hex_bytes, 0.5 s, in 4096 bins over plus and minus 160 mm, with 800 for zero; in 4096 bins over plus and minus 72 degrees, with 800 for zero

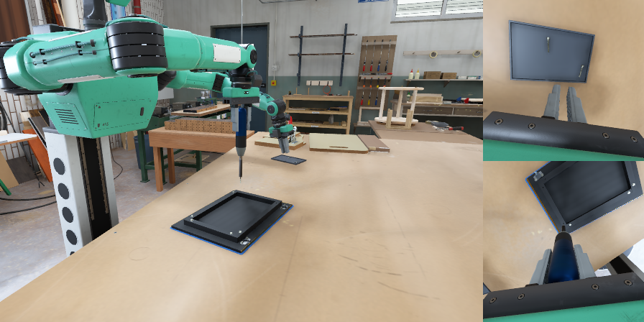R -1 147 904, 0 100 0, -78 0 -63, 34. L 210 330 1335, 24 97 -4, 68 -20 -71, 12. Base. Camera 391, 0 28 96, 100 0 0

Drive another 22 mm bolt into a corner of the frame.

80A806850800800800FF8B126D28E293674F6F3E40800800800
